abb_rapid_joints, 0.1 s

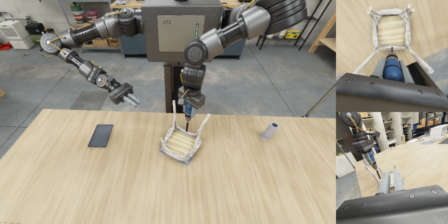R joints 63 74 -116 136 27 -1 -130, 410 -200 219, 56 81 -14, 82 -57 0, 12. L joints 114 3 -119 114 -56 11 -25, 429 49 189, 0 0 -100, -69 -73 0, 35. Torso joints 730. Base. Camera 910 -15 713, -67 -5 -74, -5 100 -2
T_ROB_R: MoveAbsJ [63.4,74.4,-115.9,136.0,26.6,-1.3,-130.4], vmax, fine, tool0;
T_ROB_R: g_MoveTo 11.5;
T_ROB_L: MoveAbsJ [113.8,3.4,-118.6,114.4,-56.1,11.2,-25.1], vmax, fine, tool0;
T_ROB_L: g_MoveTo 35.2;
Set_torso [729.5];
Set_base [0.0,0.0,0.0];

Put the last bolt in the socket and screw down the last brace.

T_ROB_R: MoveAbsJ [63.4,74.3,-115.9,136.0,26.6,-1.3,-130.3], vmax, fine, tool0;
T_ROB_L: MoveAbsJ [113.3,3.3,-118.8,114.1,-56.0,10.9,-25.3], vmax, fine, tool0;
T_ROB_L: g_MoveTo 0.2;
Set_base [0.0,-0.1,0.0];
